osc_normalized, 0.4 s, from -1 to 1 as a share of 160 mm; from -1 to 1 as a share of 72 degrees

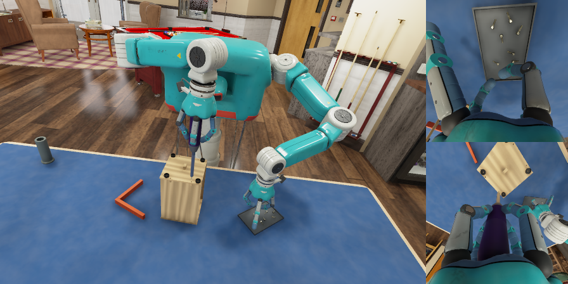R 515 -18 357, -1 -6 -100, 2 100 -6, 25, tips 0 -19 123, 19 0 123, 0 19 122, -19 0 124. L 447 216 51, -1 0 -100, 18 98 0, 11, tips 0 12 111, 96 0 109, 0 -12 111, -96 0 108. Base. Camera 1038 39 695, -83 -1 -55, -9 99 11

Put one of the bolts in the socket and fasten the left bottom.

[-0.005, 0.002, -0.060, 0.000, 0.000, 0.000, 0.84, 0.000, 0.000, 0.000, 0.000, 0.000, 0.000, 0.000, 0.000, 0.000, 0.000, 0.000, 0.000, 0.000, 0.000, 0.000, 0.000, 0.000, 0.000, 0.82, 0.000, 0.000, 0.000, 0.000, 0.000, 0.000, 0.000, 0.000, 0.000, 0.000, 0.000, 0.000, 0.000, 0.000, 0.000]
